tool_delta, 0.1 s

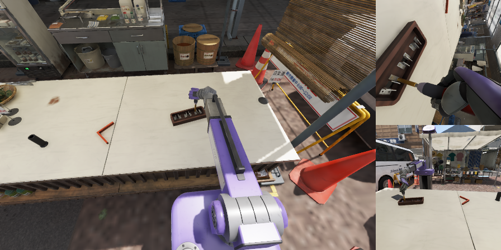R 60 733 780, 24 71 67, -97 12 22, 10, tips 15 35 121, 21 63 123, 5 57 121, -13 57 120, -27 58 108. Base. Head -5 54. Camera 1653, 0 81 59, 100 0 0

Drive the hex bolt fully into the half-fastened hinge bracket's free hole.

R500501500500500500490t502513496i500491498m500500500r500500500l500500500 B500500500
